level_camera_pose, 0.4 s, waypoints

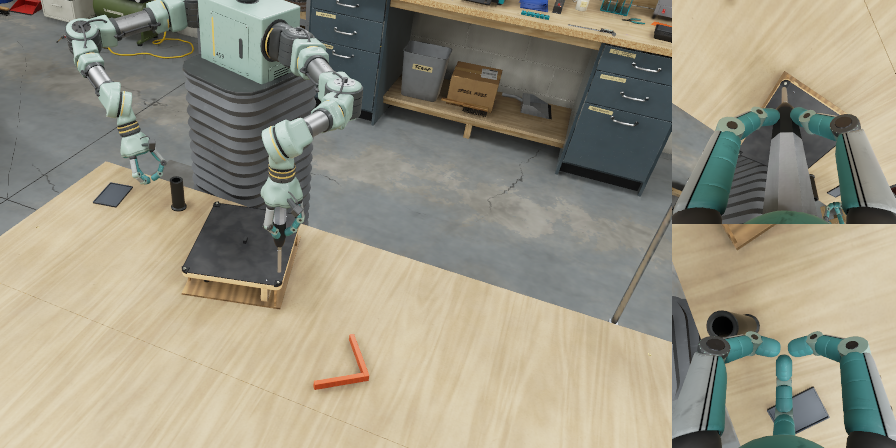R -469 1043 1488, 34 90 -27, -90 22 -39, 10, tips 0 -13 133, 11 7 133, -11 6 133. L -59 899 1120, 1 100 -2, -57 -1 -82, 21, tips 0 17 146, 11 -7 146, -22 -14 146. Base. Camera 1162, 5 61 79, 100 -8 0
R383761622534590473410522461010t500500500i500500500m500500500 L485725530501600498443499418021t500500500i500500500m500500500 B500500500

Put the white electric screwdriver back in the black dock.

R382760623533590473410522461010t500501500m500501500 L484723531501600498441499419006t502485492i475509484m527514483
